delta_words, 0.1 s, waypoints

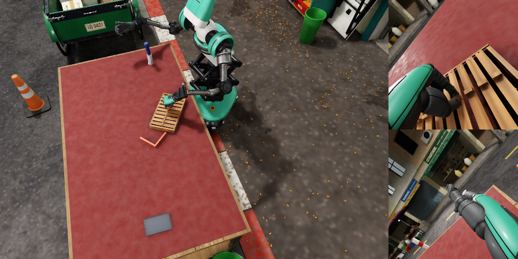R -570 1293 1788, -12 -4 -99, -99 -3 13, 0, tips 64 96 80, 23 80 105, 5 84 111, -13 78 105, -32 68 91. L -207 1530 1253, -6 100 2, 97 7 -23, 0, tips 15 -37 124, 17 -53 126, 7 -44 64, -10 -41 57, -22 -41 52. Base. Camera 1579, -1 83 56, 100 2 0

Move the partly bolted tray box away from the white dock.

R right 1 tipaway 0t500500500i499499500m500500500r500500500 L up 9 tipaway 0 open 1t503475489i505527487m500499500r499497499l500500500 B500500500
